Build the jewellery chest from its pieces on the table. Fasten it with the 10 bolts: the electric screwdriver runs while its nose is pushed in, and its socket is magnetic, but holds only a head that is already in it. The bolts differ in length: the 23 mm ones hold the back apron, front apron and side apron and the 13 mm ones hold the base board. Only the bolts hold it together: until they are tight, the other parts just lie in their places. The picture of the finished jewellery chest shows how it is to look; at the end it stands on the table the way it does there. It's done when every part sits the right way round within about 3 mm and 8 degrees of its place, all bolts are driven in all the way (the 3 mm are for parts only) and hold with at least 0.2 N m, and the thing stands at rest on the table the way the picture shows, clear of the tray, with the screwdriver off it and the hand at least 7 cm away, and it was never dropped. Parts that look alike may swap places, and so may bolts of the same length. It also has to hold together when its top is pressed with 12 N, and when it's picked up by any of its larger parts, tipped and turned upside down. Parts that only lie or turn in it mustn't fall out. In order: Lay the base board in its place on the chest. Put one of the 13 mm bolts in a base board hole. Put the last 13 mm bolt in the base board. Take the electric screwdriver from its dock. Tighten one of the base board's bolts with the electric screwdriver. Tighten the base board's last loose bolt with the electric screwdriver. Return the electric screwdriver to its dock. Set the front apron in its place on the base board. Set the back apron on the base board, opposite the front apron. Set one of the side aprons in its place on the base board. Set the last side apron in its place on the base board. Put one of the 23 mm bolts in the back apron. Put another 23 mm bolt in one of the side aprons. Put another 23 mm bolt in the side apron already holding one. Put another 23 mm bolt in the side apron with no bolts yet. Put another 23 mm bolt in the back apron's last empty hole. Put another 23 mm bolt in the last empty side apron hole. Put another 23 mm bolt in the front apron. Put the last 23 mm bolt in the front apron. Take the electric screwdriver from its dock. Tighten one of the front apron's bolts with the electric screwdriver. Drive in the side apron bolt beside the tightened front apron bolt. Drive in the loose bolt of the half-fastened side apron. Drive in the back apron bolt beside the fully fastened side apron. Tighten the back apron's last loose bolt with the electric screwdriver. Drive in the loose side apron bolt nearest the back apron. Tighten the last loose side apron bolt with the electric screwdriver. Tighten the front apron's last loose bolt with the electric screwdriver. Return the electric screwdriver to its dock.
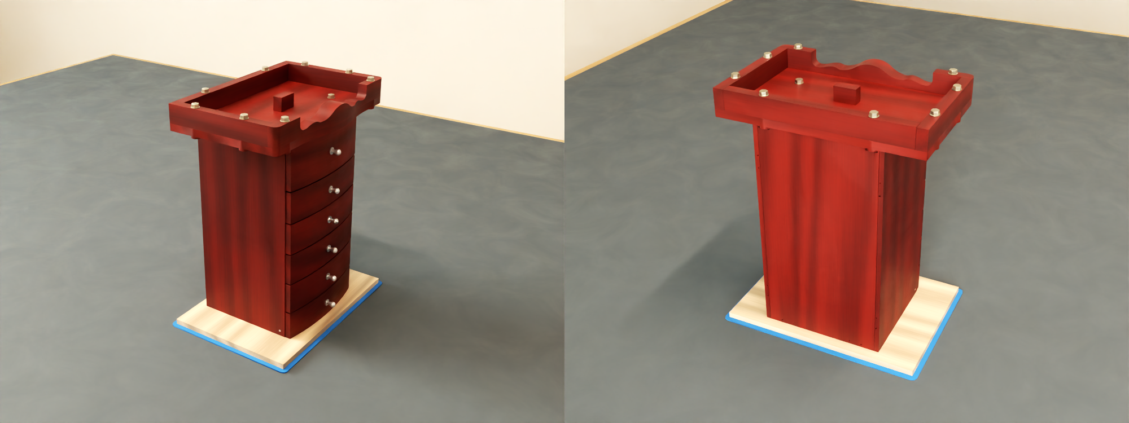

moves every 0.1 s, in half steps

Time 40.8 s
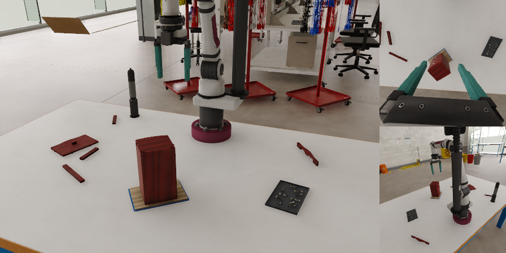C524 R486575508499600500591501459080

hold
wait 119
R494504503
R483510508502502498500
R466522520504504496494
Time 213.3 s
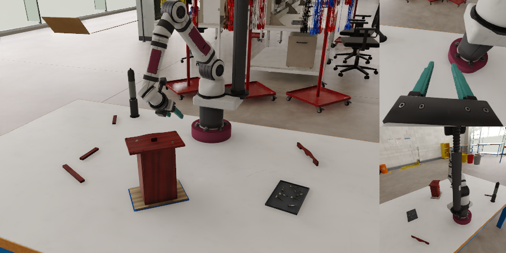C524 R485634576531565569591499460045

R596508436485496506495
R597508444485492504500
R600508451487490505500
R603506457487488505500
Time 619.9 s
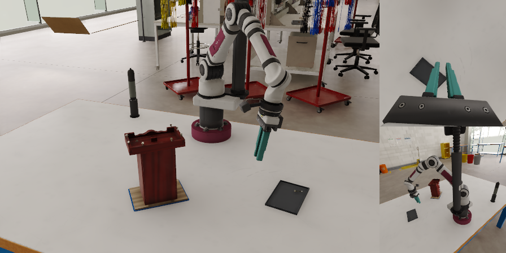C524 R551635487488599497491502600012

R605558478504506444500
R601556479504508446500
R595554480504508448500
R576554482501508458500
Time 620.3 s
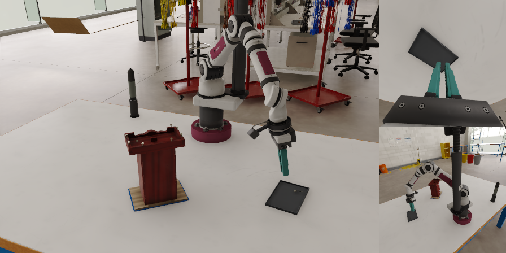C524 R572646483523597501496500600010

R556554486499506470500
R529544493500504482500
R512532497
R502518500
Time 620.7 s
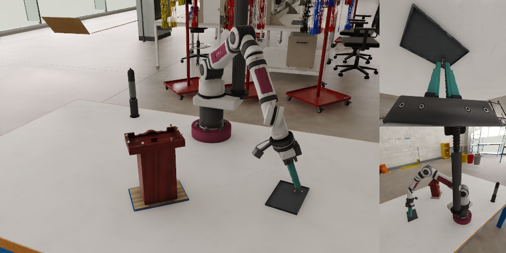C524 R580655482537593501499500600010

hold
hold
hold
hold
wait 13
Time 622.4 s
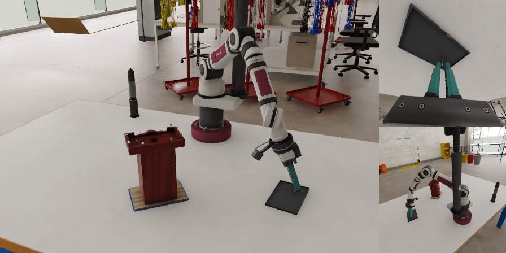C524 R580656482537593500499500600010

R500506500
R498514500
R498520500
R498520498
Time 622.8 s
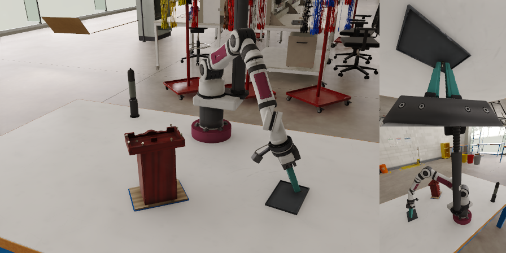C524 R579658482537593500499500600010

R500514498498498500500
R500508500
hold
hold
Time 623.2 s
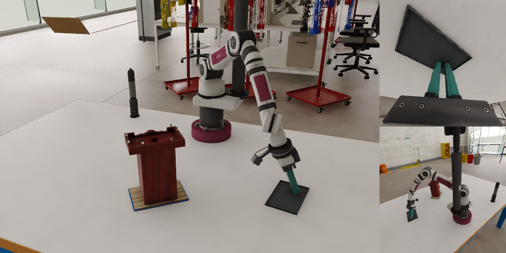C524 R579660481537593500498501600010

R500504500502500500490
hold
hold
hold
hold
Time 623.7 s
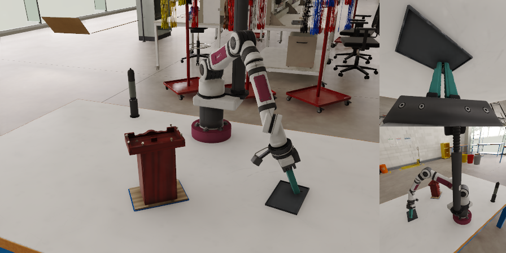C524 R579660481537593500498500600006

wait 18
R500496502
R498486502
R490468501500500504500
R474448501501500508500
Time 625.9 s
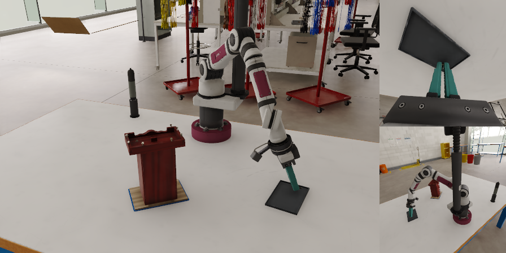C524 R578656481536593500498501600006

R453436505502500514500
R433432507504500521500
R419430507505500527500
R413430508507502531500
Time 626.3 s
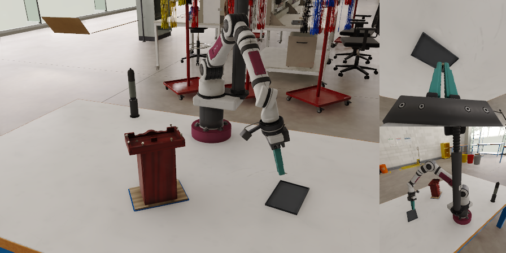C524 R564641483522597501499499600006

R409432508504502533500
R407432508504502533500
R407434506504502533500
R411436506502504534500
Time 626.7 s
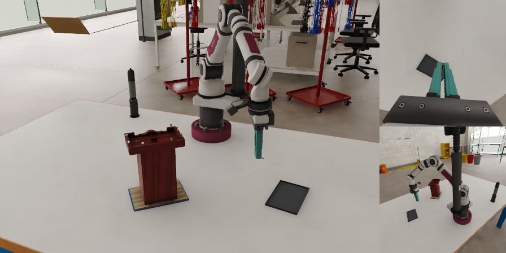C524 R546628484501600503501497600006

R427446504501502528500
R449462504502502520500
R472480503503502512500
hold
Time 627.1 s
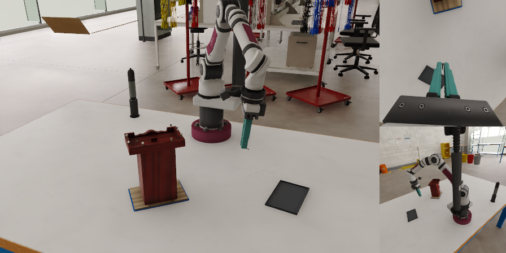C524 R536621484489599504504497600006

R498498500500500502500
hold
R500500500
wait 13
R498500500
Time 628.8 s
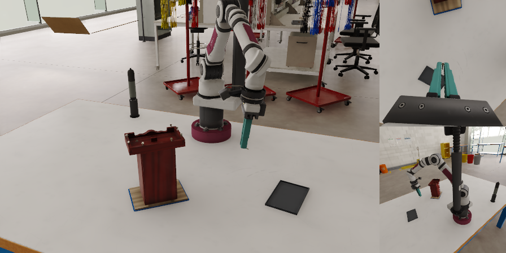C524 R536621484489599503503497600006

R488492501499500506500
R472482501499500512500
R447466502498500522500
R423450503497500530500
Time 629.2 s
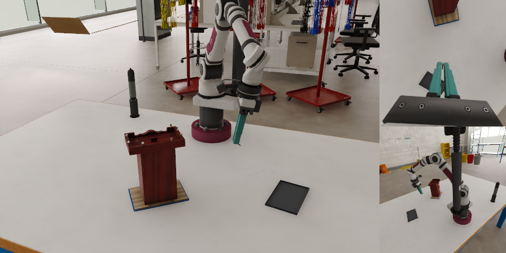C524 R529616485479598502503499600006

R407440506496500538500
R399434507495502542500
R392436508495502544500
R390440508497502546500
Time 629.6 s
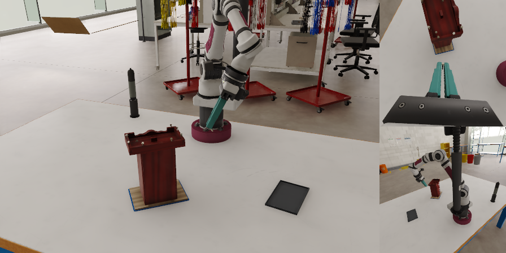C524 R508603486454589498504504600006

R388446508497502548500
R384454507497504546500
R384468507499504542500
R385482505500502540500
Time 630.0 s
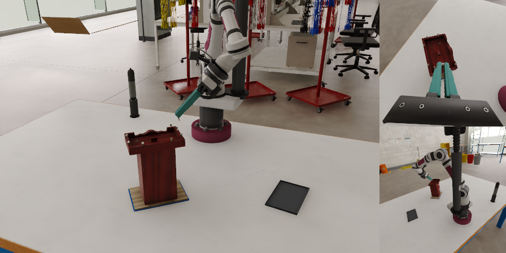C524 R485595487430571498504507600006

R389494506502502536500
R393504504502504532500
R401512505503504528500
R409516506503502527500
